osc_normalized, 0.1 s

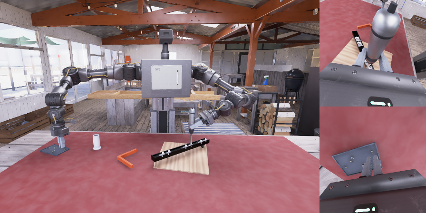R 312 -675 40, 0 0 -100, 56 83 0, 7. L 441 97 182, -7 -88 -48, -100 8 0, 35. Base. Camera 1359 -188 527, -96 11 -24, 11 99 0

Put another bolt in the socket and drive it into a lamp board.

[-0.002, 0.002, -0.011, 0.000, 0.000, 0.000, 0.85, 0.000, 0.000, 0.000, 0.000, 0.000, 0.000, 0.99, 0.000, 0.000, 0.000]
